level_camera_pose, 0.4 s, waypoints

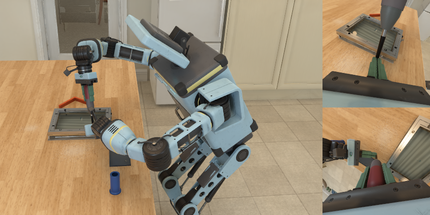R -304 804 1530, 14 94 -30, -70 31 64, 34. L -278 942 1477, -30 58 76, 93 0 37, 2. Base. Camera 1043, 2 48 88, 100 -4 0
R424701633514594470430531564034 L431735619470558576593500537002 B500500500

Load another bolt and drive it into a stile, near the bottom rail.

R424701633514594470430531564025 L431736619470558576593500537016
